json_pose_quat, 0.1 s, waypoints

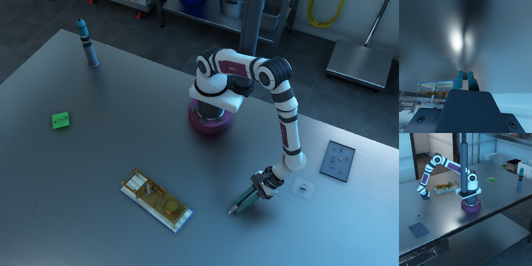R 311 247 25, 52 -44 -74, 65 76 0, 12. Camera 804 348 1128, -52 -25 -82, -44 90 0
{"arm": {"position": [0.311, 0.247, 0.025], "rotation": [0.341, 0.321, 0.875, -0.124], "gripper": 0.012}}

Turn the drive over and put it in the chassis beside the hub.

{"arm": {"position": [0.310, 0.247, 0.023], "rotation": [0.276, 0.328, 0.898, -0.100], "gripper": 0.009}}
